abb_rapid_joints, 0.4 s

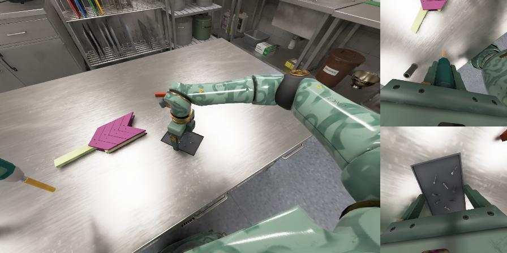R joints 87 27 -93 97 -135 98 -4, 501 -98 13, 0 0 -100, 70 -71 0, 96. L joints 151 61 -117 130 -98 109 -19, 380 260 271, 0 1 -100, -73 -68 0, 30. Torso joints 232. Base. Head -18 52. Camera 185 -24 498, 58 -19 -79, -32 -95 0
T_ROB_R: MoveAbsJ [87.3,27.2,-92.9,96.5,-135.0,98.0,-3.9], vmax, fine, tool0;
T_ROB_R: g_MoveTo 95.8;
T_ROB_L: MoveAbsJ [151.2,61.2,-117.1,129.5,-97.9,108.8,-19.3], vmax, fine, tool0;
T_ROB_L: g_MoveTo 30.1;
Set_torso [231.8];
Set_base [0.0,0.0,0.0];
Set_head [-18.4,51.9];

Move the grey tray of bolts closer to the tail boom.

T_ROB_R: MoveAbsJ [87.4,27.2,-92.9,96.6,-135.0,98.1,-3.8], vmax, fine, tool0;
T_ROB_R: g_MoveTo 109.8;
T_ROB_L: MoveAbsJ [151.4,61.1,-117.0,129.5,-97.8,108.9,-19.3], vmax, fine, tool0;
T_ROB_L: g_MoveTo 0.4;
Set_base [0.0,0.1,0.0];
Set_head [-18.3,51.9];
